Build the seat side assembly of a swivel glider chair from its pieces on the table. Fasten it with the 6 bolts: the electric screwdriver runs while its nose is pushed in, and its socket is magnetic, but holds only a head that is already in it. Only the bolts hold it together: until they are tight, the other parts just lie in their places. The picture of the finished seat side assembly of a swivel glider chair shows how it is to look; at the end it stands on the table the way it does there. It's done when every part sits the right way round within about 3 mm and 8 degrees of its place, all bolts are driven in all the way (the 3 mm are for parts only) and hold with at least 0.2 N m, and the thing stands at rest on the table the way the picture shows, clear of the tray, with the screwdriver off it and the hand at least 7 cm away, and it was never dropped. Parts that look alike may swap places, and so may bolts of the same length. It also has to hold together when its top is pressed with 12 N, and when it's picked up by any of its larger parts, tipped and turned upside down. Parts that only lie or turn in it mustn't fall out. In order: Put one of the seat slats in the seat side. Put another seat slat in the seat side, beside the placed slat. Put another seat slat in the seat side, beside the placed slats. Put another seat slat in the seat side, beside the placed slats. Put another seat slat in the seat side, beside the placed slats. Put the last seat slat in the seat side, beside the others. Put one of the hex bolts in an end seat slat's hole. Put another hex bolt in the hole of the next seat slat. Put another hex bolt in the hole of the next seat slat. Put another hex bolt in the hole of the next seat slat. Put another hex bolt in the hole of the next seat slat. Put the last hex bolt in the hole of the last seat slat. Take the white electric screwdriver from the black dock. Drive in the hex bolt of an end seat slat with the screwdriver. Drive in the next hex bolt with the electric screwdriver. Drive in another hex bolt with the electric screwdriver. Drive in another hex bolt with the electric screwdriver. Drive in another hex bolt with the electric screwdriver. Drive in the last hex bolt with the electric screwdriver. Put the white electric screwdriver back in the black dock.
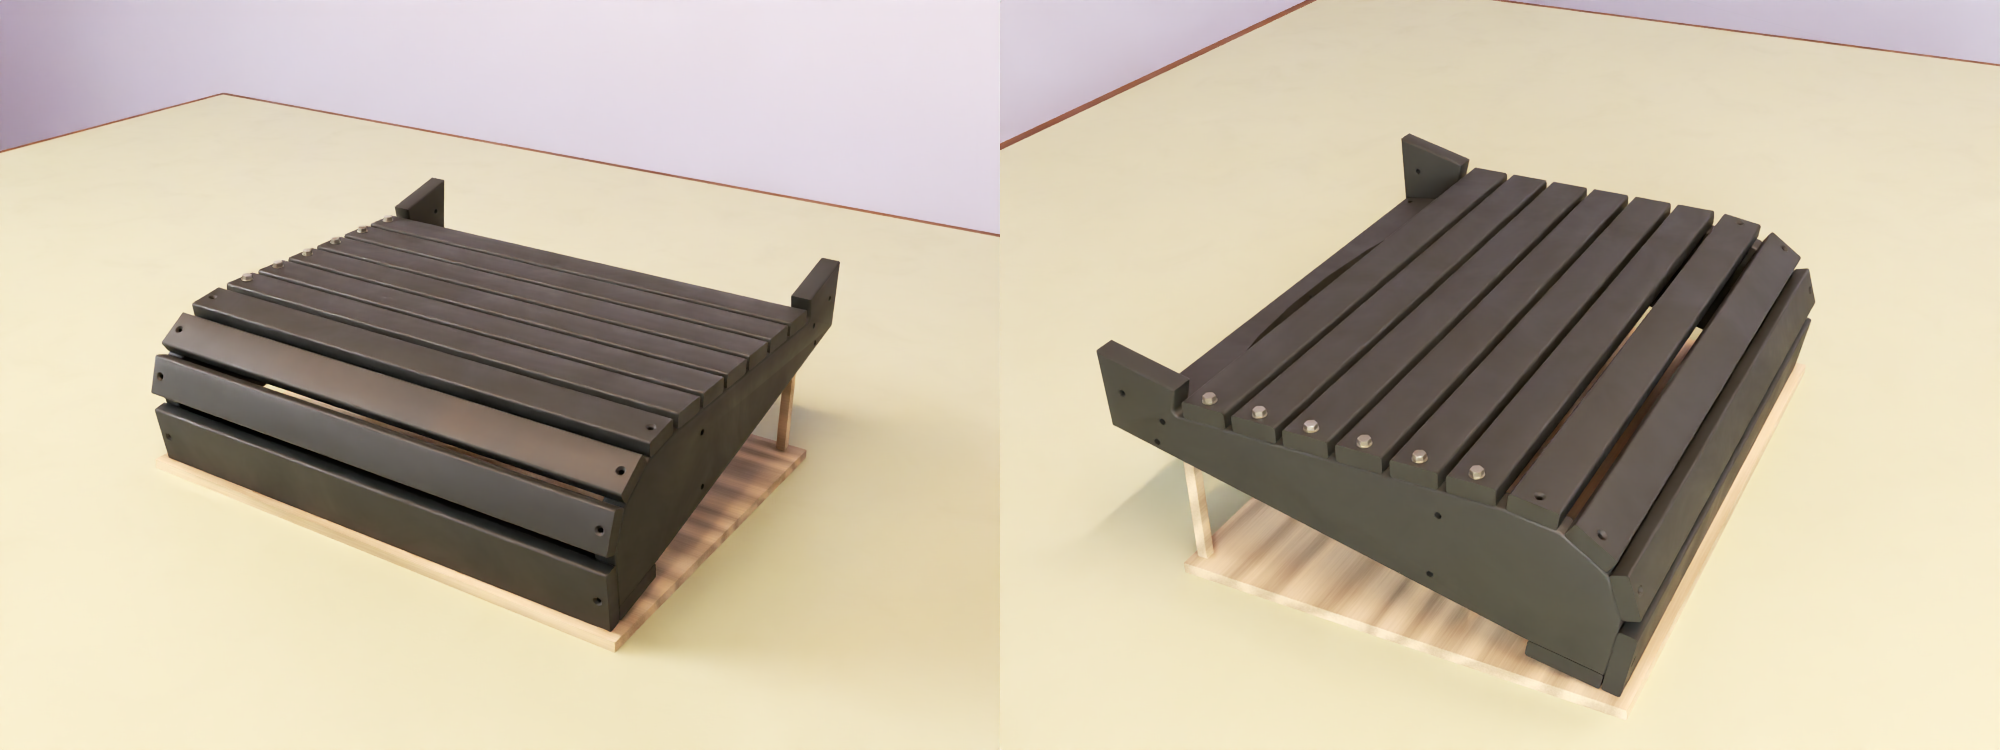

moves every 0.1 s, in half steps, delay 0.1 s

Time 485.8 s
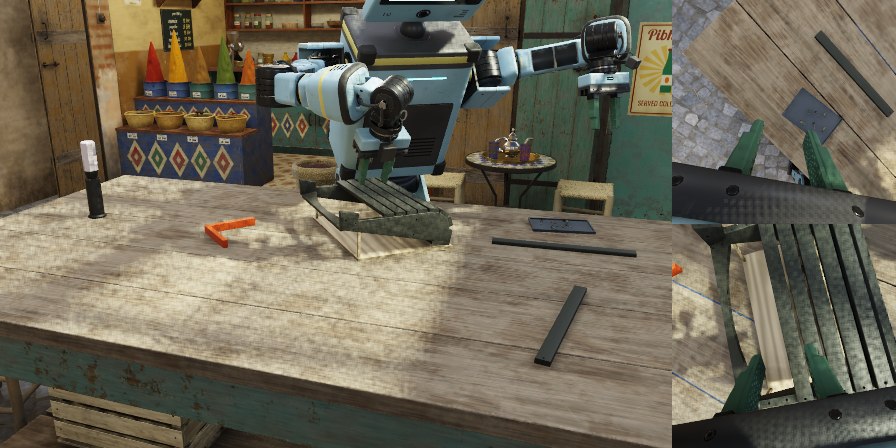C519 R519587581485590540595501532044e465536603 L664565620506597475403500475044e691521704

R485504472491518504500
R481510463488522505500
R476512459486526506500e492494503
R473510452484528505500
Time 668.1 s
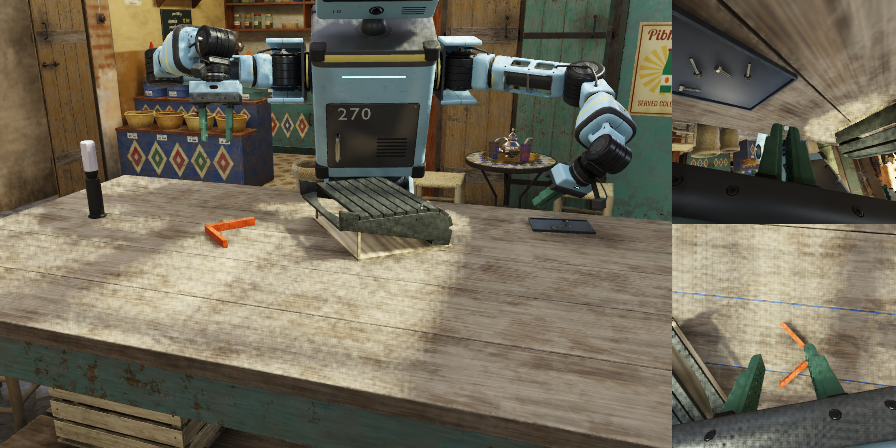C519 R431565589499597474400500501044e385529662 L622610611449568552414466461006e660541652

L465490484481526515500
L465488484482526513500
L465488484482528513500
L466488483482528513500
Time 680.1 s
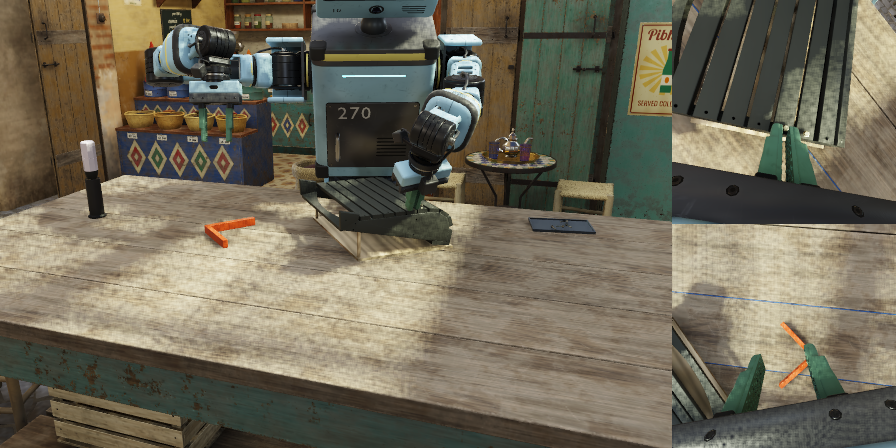C519 R431565589499597474400500501044e385529662 L541599570491584553594489534006e574544612

L500504500500500500514
L500502500500500500506
hold
hold
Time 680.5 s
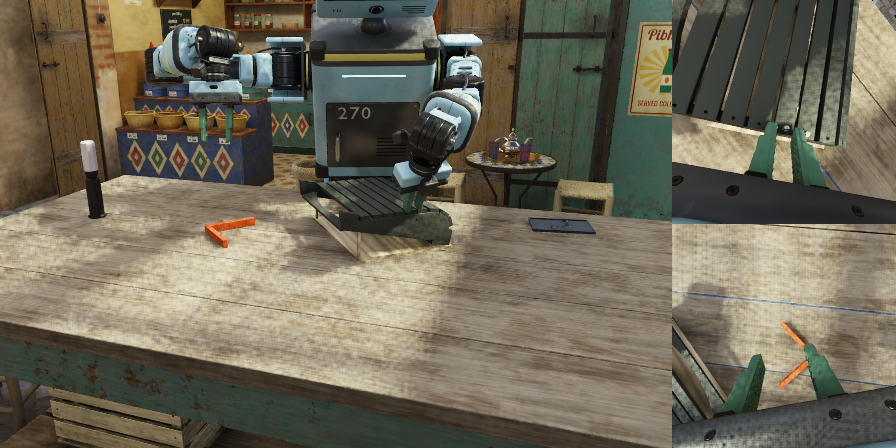C519 R431565589499597474400500501044e385529662 L541599570491584553594489534017e574544612

hold
L501498498
L502496496
L501492494e484496501
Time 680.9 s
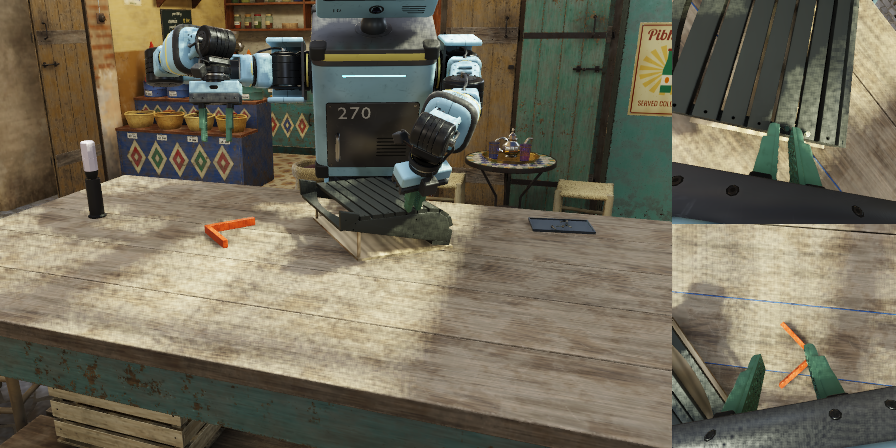C519 R431565589499597474400500501044e385529662 L541599570491584553594489534012e573544612

L501490494
L500490496e473496504
L502490496e475494505
hold
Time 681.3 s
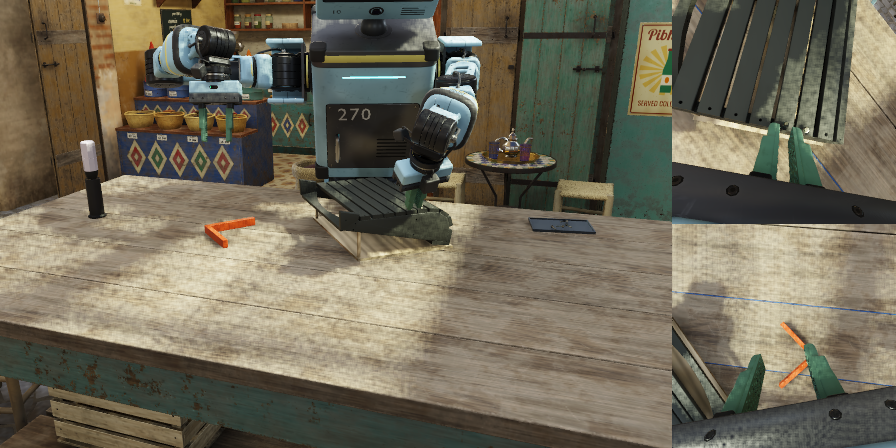C519 R431565589499597474400500501044e385529662 L541597568491584553593489534012e569543612

hold
hold
hold
hold
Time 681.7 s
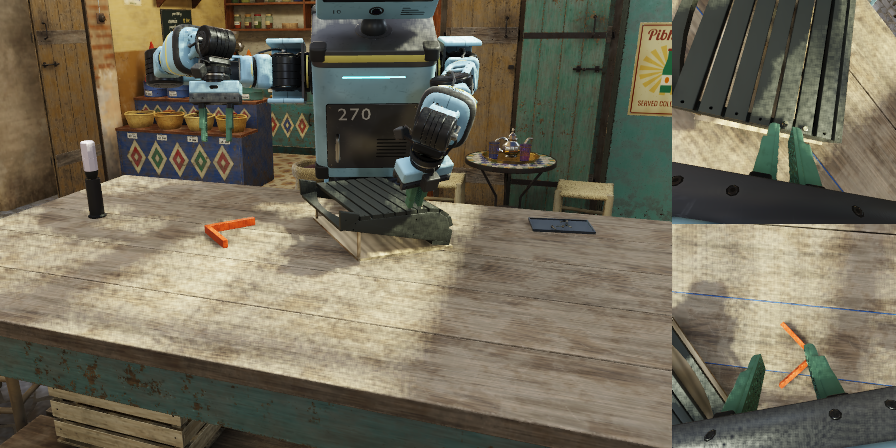C519 R431565589499597474400500501044e385529662 L541597568491584553594489534012e567543613

hold
hold
hold
hold
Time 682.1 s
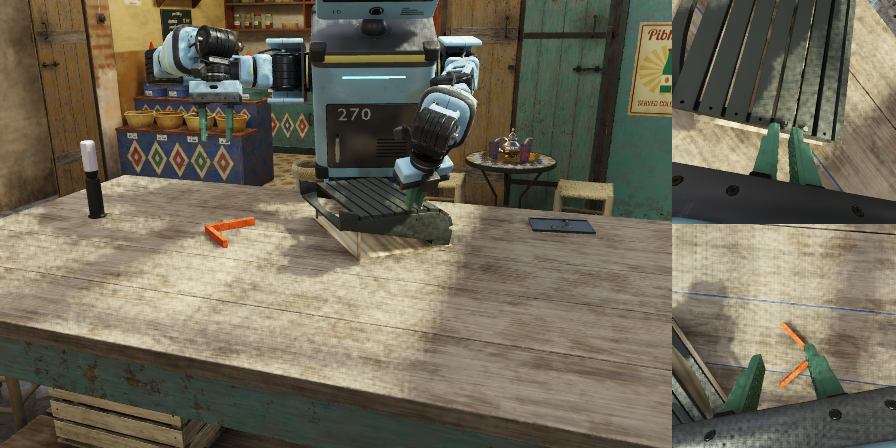C519 R431565589499597474400500501044e385529662 L541597568491584553594489534012e567543613

hold
hold
hold
hold
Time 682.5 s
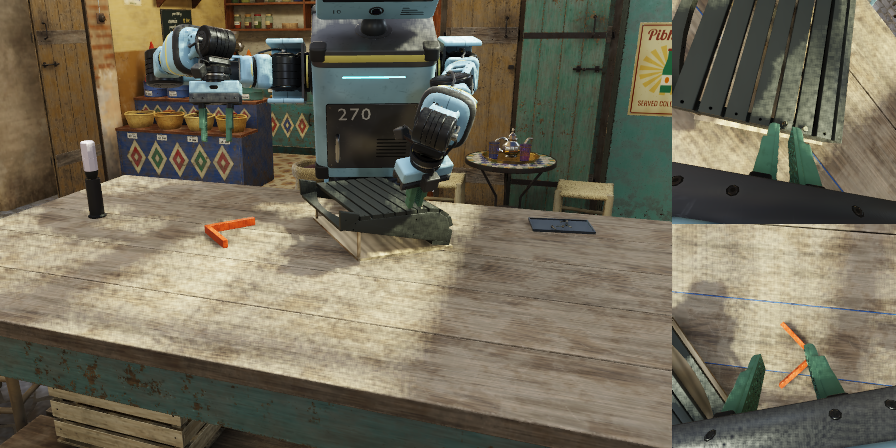C519 R431565589499597474400500501044e385529662 L541597568491584553594489534012e567543613

hold
hold
hold
hold
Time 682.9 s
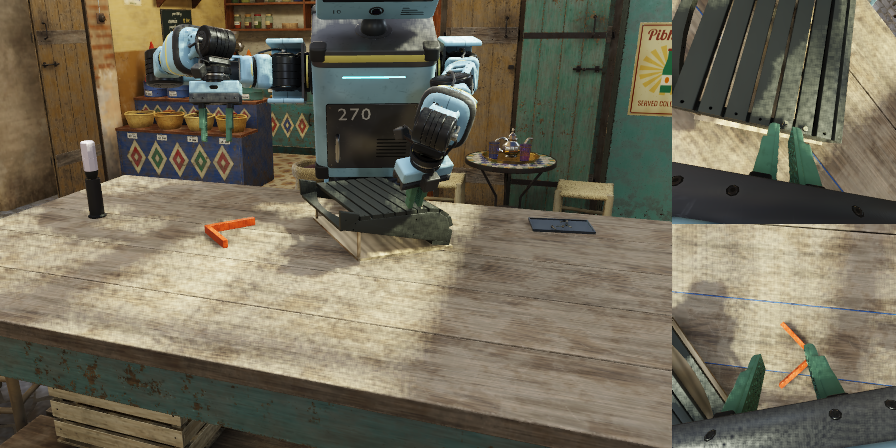C519 R431565589499597474400500501044e385529662 L541597568491584553594489534012e567543613

hold
hold
hold
hold
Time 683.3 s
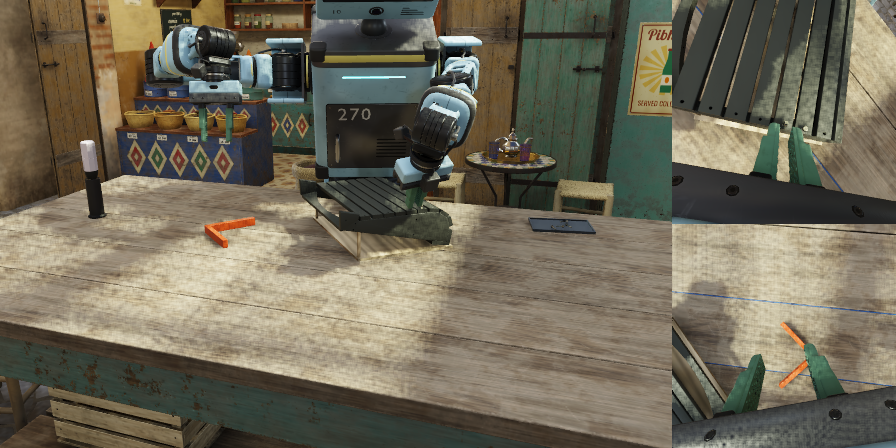C519 R431565589499597474400500501044e385529662 L541597568491584553594489534012e567543613

hold
hold
hold
hold
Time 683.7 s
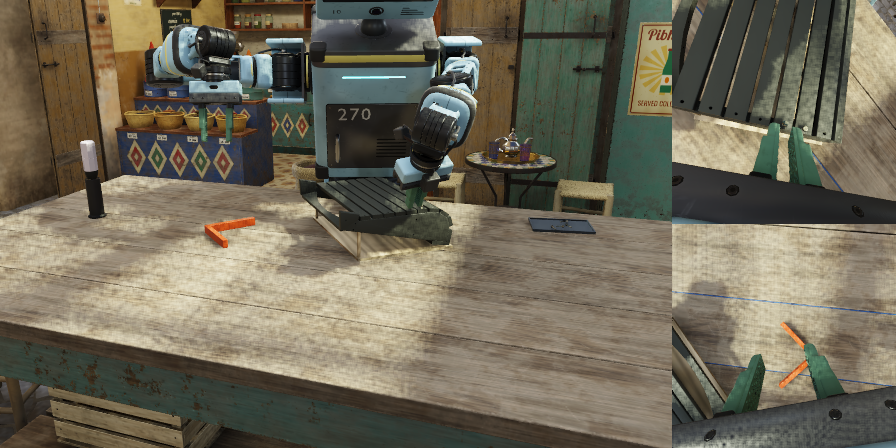C519 R431565589499597474400500501044e385529662 L541597568491584553594489534012e567543613

hold
hold
hold
hold
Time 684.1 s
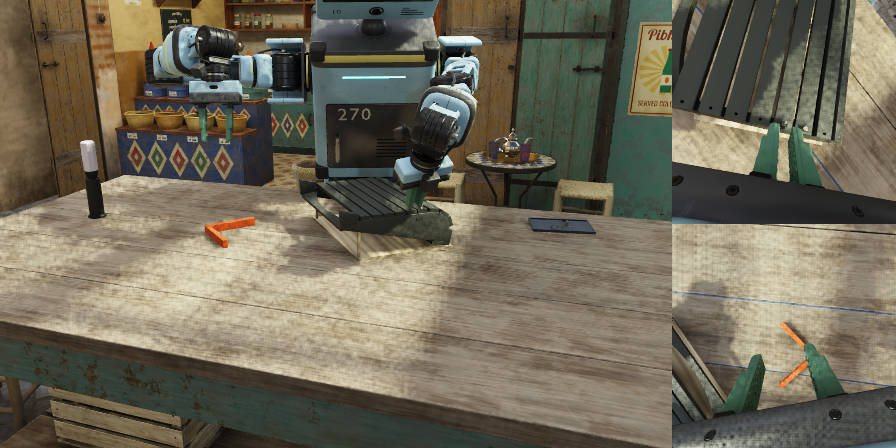C519 R431565589499597474400500501044e385529662 L541597568491584553594489534012e567543613

hold
hold
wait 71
L500498500
L503494499e530494493
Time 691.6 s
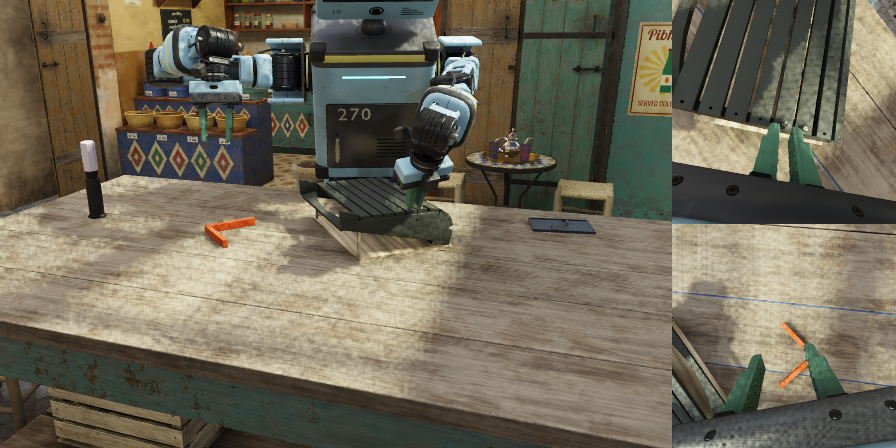C519 R431565589499597474400500501044e385529662 L541597568491584553594489534012e567543613

L507490499496500498518e563490487
L517490502491500495500
L525486504487500495500
L537490508483498494500
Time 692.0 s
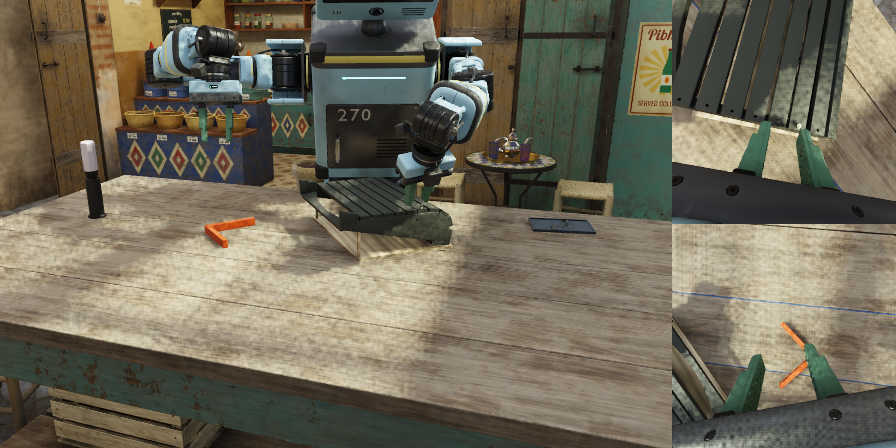C519 R431565589499596474400500501044e385530662 L544595569493587549593488534030e579541610

L544492507477498493500
L553496507473500491500
L558498509471500487500
L564502510468500488500
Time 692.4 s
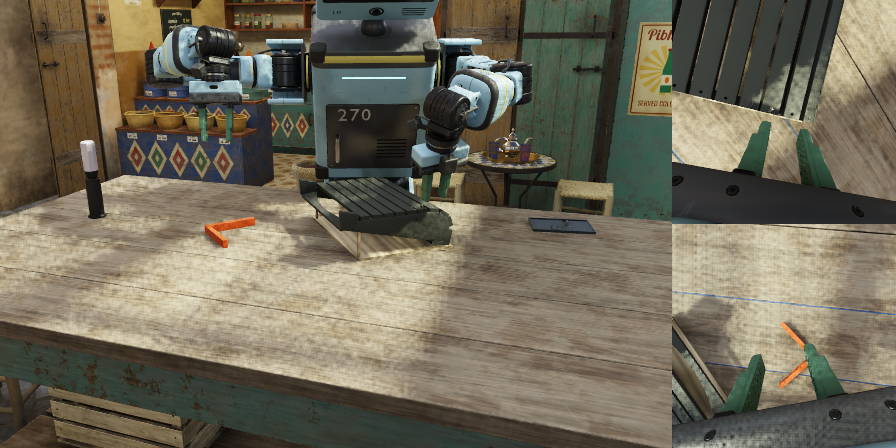C519 R431565589499597474400500501044e385530662 L554593570499595532592488537030e601536611

L567506510468500488500
L567510510468500488500
L565514509466498487500
L565518509469498486500
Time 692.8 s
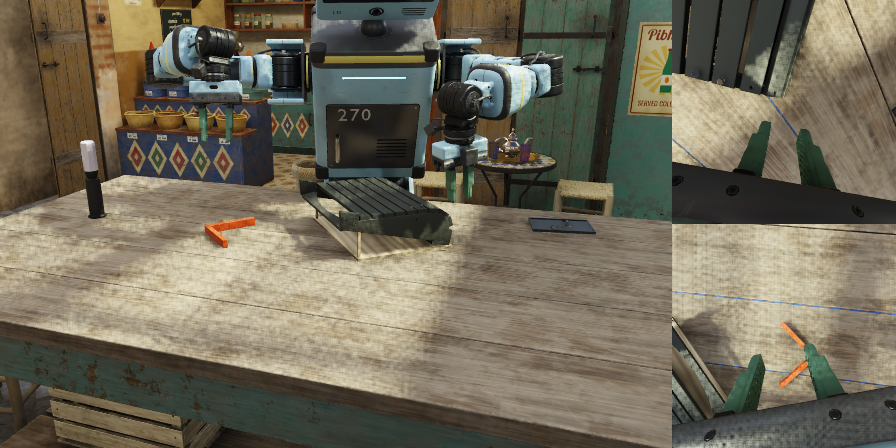C519 R431565589499597474400500501044e385530662 L569595572509599507591489540030e621533617

L563522508469500486500e559492535
L565526509468500488500
L565528509468500488500
L567534510468498488500
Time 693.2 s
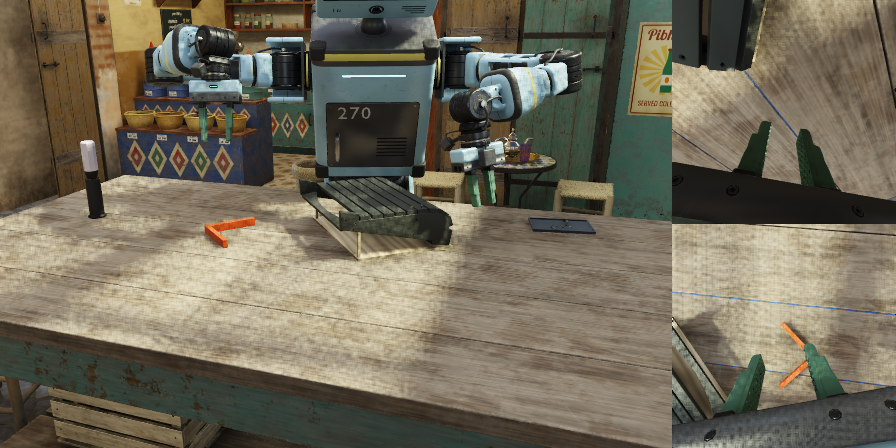C519 R431564589499596474400500501044e385529662 L581599573517597485590491543030e635531624

L566530507466498487500
L568530508466500487500
L568528508465500489500
L565528509465500489500e541518543
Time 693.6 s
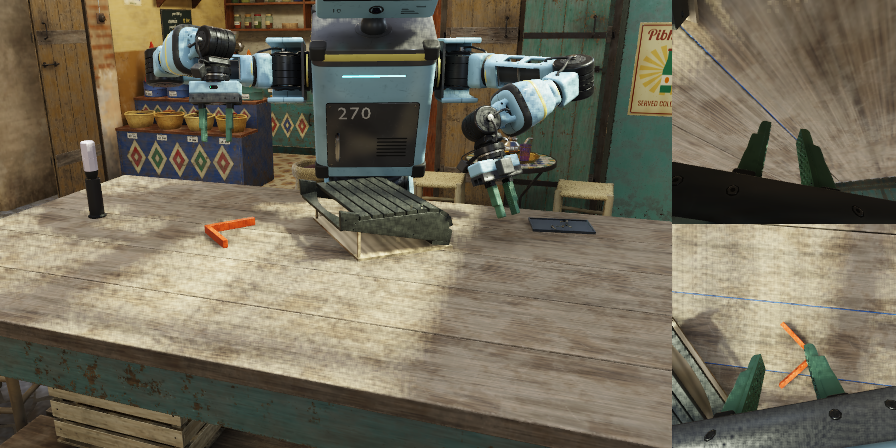C519 R431565589499597474400500501044e385529662 L598607576527587458589494546030e646535634

L561528509468500488500
L554524508471500490500
L547520508475500492500
L539516507480500492500
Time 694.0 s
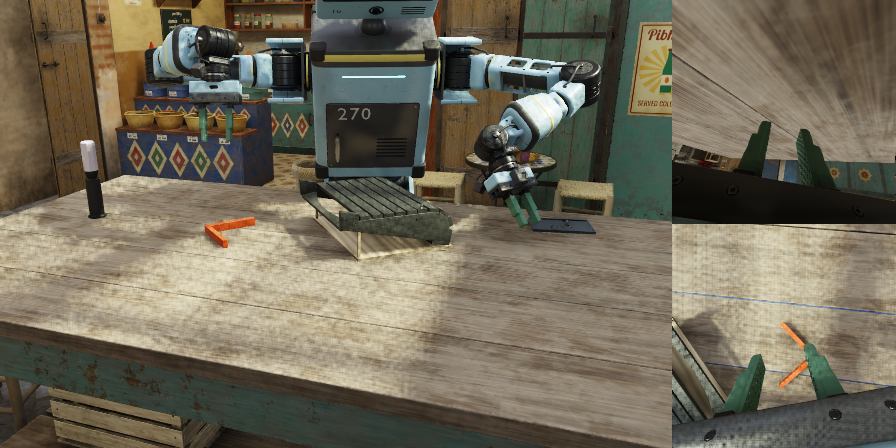C519 R431565589499597474400500501044e385529662 L611612578533572440588498547030e654540643

L529510504483500494500
L519506503490500497500
L511504501494500499500
hold
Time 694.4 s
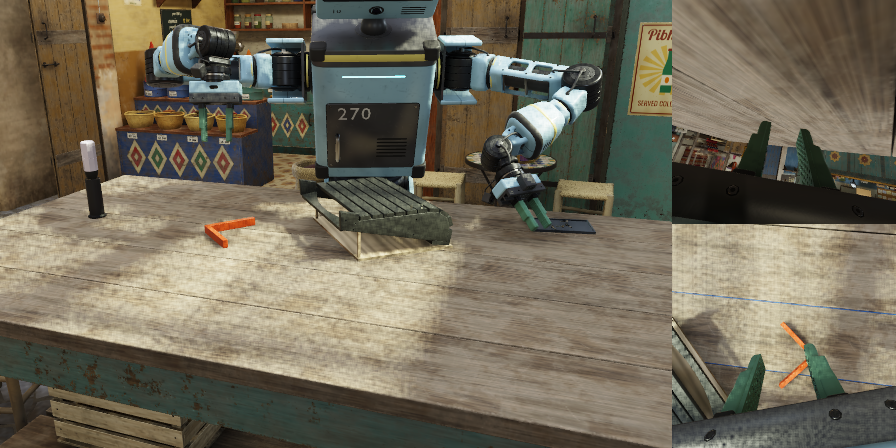C519 R431565589499597474400500501044e385529662 L617614579536564432588500547030e657543648

hold
hold
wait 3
B497502500
B490508500
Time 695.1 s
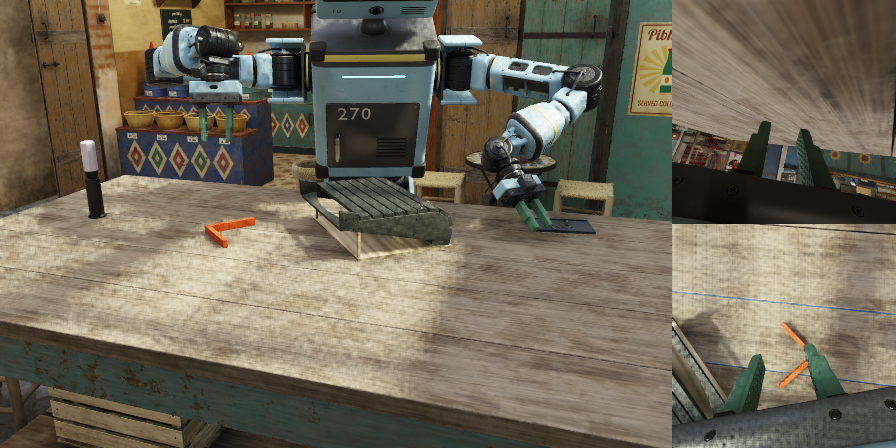C519 R431565589499597474400500501044e385529662 L617615579536564432588501547030e657543648

B481515500
B472522499
L503498504500500500500 B465528499
B461531500
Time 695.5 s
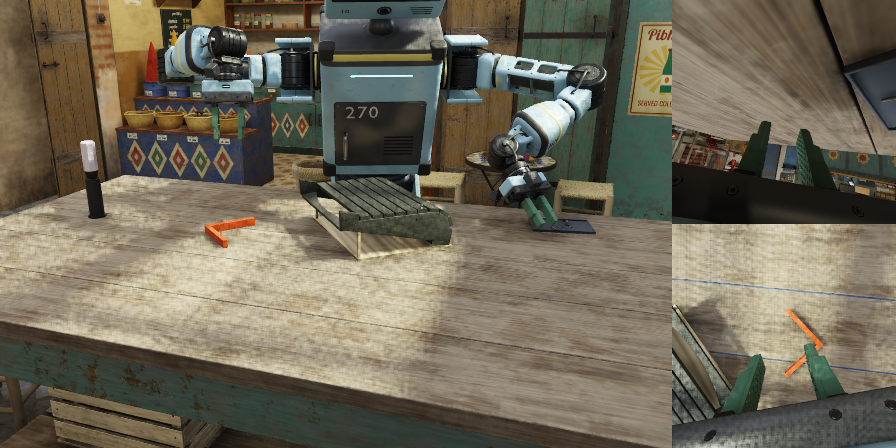C519 R438565599499597474400500501044e391529670 L624615588536564432588500547030e663543656

B460531500
B461530499
B465527499
B471523500
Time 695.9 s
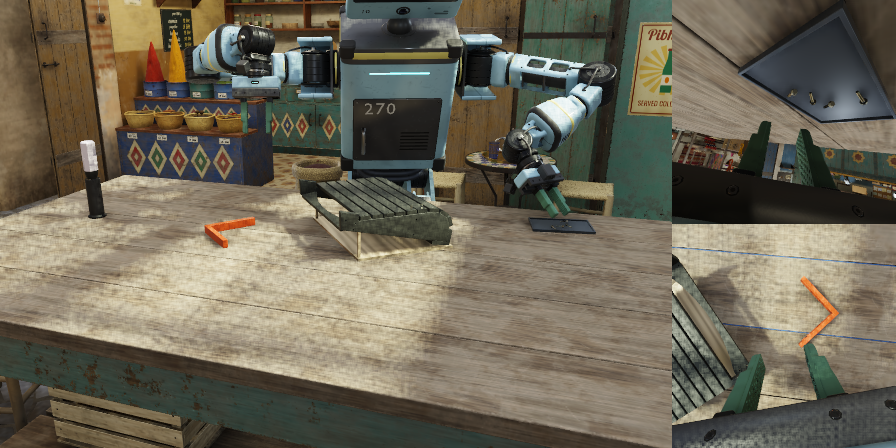C519 R452565617499596474400499501044e405529687 L638615605536564432588500547030e677543673

B479517500
L499502497 B489509500
hold
hold
